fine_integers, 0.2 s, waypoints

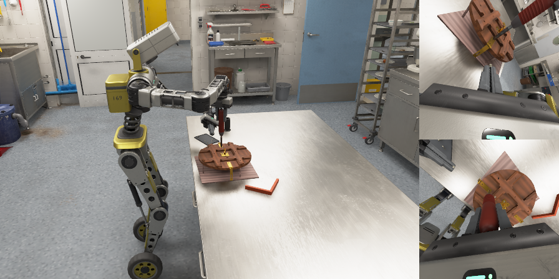R 460 -68 247, 0 0 -100, 87 -50 0, 31. L 425 83 98, 3 -92 -40, -75 -28 59, 2. Base. Camera 214 -1779 926, 10 90 -42, 99 -11 -1
45994,-6809,24713,-27179,-15749,-21,3080,42506,8295,9839,18531,-8221,5814,172,0,0,0

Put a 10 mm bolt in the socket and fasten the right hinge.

45996,-6815,24222,-27158,-15731,-38,0,43059,6513,10548,15977,-10666,8731,0,-2,0,-1
